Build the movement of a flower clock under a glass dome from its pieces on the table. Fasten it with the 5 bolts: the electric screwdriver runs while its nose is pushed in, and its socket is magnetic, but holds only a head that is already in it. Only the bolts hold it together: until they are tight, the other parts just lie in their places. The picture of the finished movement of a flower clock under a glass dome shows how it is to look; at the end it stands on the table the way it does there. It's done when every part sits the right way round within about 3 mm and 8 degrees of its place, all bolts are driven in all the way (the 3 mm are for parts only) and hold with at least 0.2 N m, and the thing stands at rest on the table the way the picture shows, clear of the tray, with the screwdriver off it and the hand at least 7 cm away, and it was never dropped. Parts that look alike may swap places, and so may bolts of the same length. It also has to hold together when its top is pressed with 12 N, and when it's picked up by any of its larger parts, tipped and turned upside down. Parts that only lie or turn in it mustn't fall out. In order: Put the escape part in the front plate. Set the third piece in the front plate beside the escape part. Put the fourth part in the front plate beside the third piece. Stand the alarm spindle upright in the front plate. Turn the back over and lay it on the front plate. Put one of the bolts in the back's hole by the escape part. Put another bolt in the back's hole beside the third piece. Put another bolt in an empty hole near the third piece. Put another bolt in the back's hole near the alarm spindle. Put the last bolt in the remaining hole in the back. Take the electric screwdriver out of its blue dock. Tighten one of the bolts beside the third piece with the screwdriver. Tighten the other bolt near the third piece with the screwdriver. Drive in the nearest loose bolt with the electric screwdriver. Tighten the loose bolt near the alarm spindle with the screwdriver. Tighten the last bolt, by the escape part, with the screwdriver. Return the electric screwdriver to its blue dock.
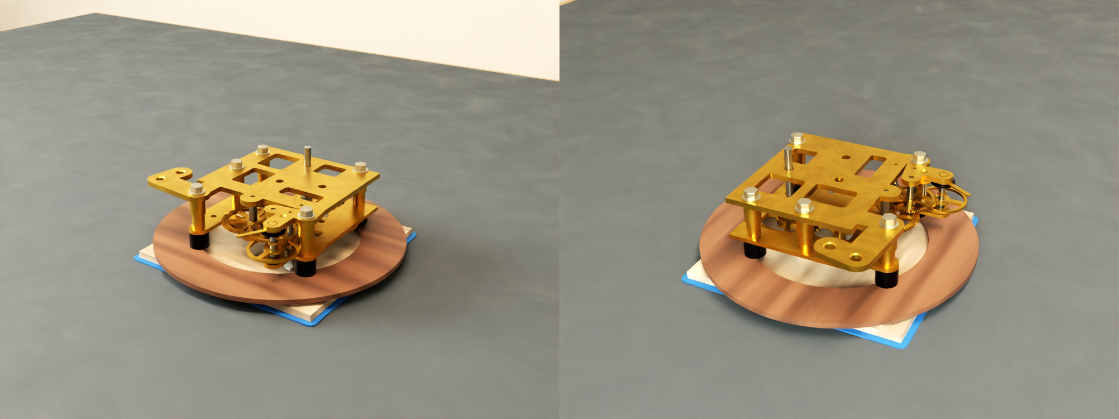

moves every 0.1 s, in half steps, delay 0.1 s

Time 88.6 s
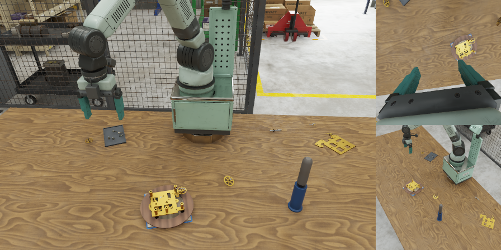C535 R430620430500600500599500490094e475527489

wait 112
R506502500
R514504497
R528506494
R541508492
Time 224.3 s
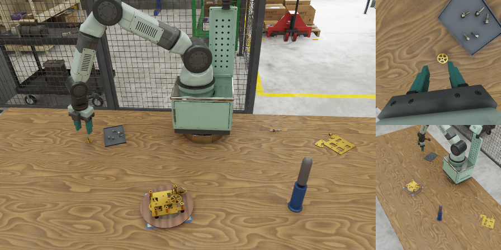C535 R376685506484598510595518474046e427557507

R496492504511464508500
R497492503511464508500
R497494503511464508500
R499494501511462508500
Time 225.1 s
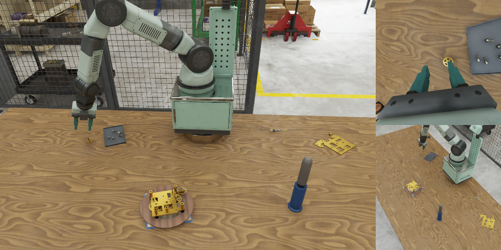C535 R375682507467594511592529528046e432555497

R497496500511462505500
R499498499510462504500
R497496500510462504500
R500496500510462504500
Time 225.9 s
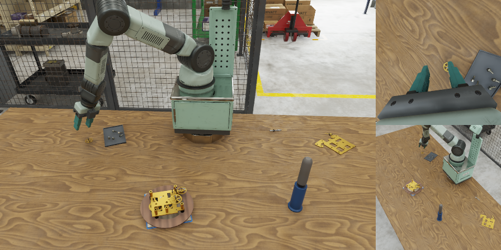C535 R374681507456590503558526577046e436559482

R499500501510462501500
R499502501510462501500
R500502500510462501500
R501504499510462501500
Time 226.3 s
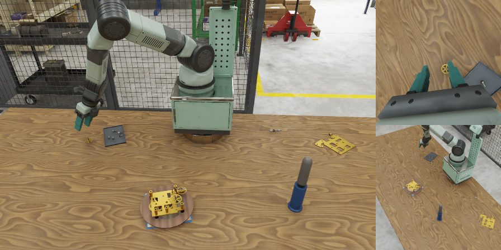C535 R374681507455589497534520592046e436561479

R501504499511462500500
R501504499511462500500
R500504500510462498500
R501506499510462498500
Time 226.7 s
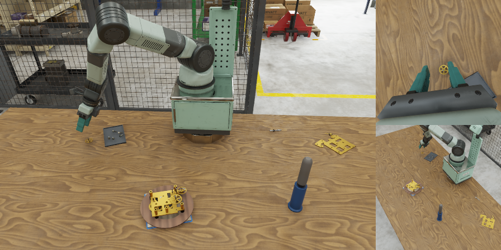C535 R374682507456590492507512599046e435564478

R501506499510462498500
R503506500511462497500
R501506501511462497500
R501506501511462497500
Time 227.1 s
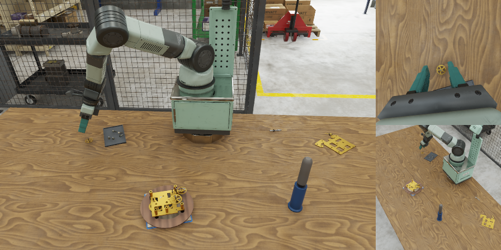C535 R375683506461591488479505598046e434566478

R501506501510464496500
R503508500510462496500
R503508500510462496500
R503508500510464496500
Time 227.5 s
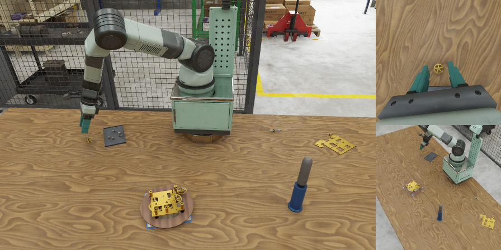C535 R375684506467593485456499590046e433568478

R503508503511464494500
R503508503511462494500
R504508501511462494500
R503508500511464494500
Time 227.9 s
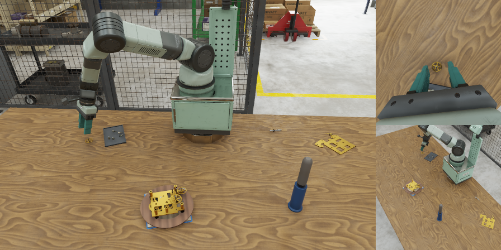C535 R376686507475596484431494572046e431571478

R504510501513464493500
R503510503513464493500
R503508503511462491500e498522487
R503508503511464491500
